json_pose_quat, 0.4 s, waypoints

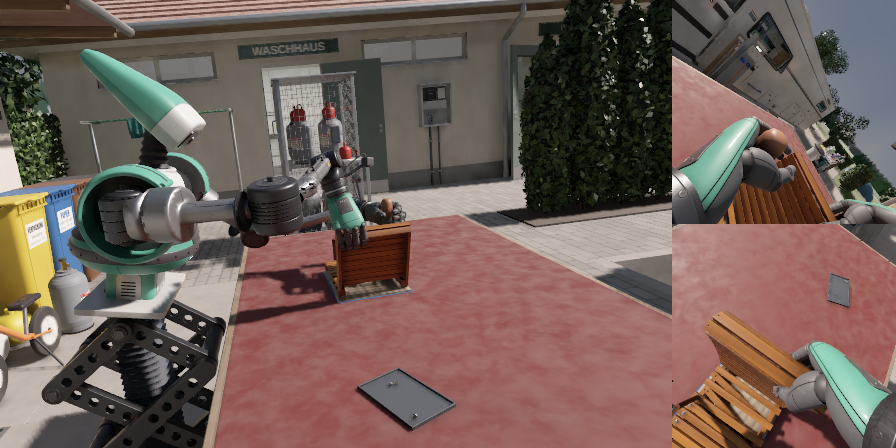R 547 -8 162, 16 45 -88, 17 -89 -43, 0, tips 17 39 124, 21 55 121, 3 50 126, -12 50 119, -27 60 108. L 655 83 206, -21 -98 1, -98 21 0, 16, tips 15 -31 125, 21 -63 126, 4 -62 125, -13 -63 121, -27 -65 109. Base. Camera 359 -1144 481, 12 97 -22, 99 -14 -9
{"right": {"position": [0.547, -0.008, 0.162], "rotation": [0.228, -0.967, -0.063, -0.095], "gripper": 0.000, "thumb": [0.017, 0.039, 0.124], "index": [0.021, 0.055, 0.121], "middle": [0.003, 0.050, 0.126], "ring": [-0.012, 0.050, 0.119], "little": [-0.027, 0.060, 0.108]}, "left": {"position": [0.655, 0.083, 0.206], "rotation": [0.552, 0.444, -0.547, 0.446], "gripper": 0.016, "thumb": [0.015, -0.031, 0.125], "index": [0.021, -0.063, 0.126], "middle": [0.004, -0.062, 0.125], "ring": [-0.013, -0.063, 0.121], "little": [-0.027, -0.065, 0.109]}, "base": [0.000, 0.000, 0.000]}

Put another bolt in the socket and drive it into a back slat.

{"right": {"position": [0.547, -0.008, 0.163], "rotation": [0.218, -0.969, -0.062, -0.095], "thumb": [0.021, 0.080, 0.099], "index": [0.020, 0.044, 0.117], "middle": [0.005, 0.035, 0.118], "ring": [-0.011, 0.050, 0.120], "little": [-0.028, 0.060, 0.108]}, "left": {"rotation": [0.551, 0.444, -0.547, 0.447], "index": [0.021, -0.062, 0.125], "middle": [0.004, -0.063, 0.125], "little": [-0.028, -0.065, 0.109]}}
